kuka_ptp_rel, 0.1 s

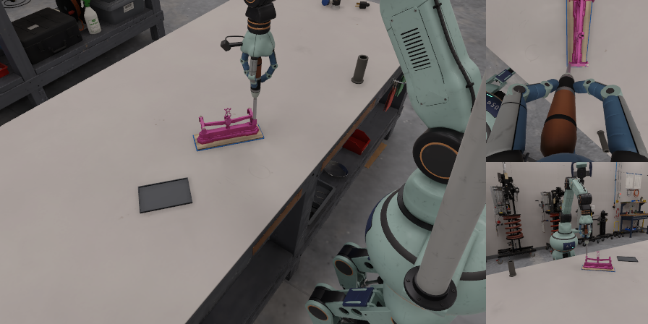R joints 10 23 90 5 59 55, 505 -78 232, -1 5 -100, 37 -93 -5, 23, tips 0 -23 145, 15 10 142, -15 9 142. Torso joints 253. Base. Camera -14 659 836, 42 -54 -73, -79 -61 -1

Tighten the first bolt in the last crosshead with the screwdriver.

GRIP(7.8)
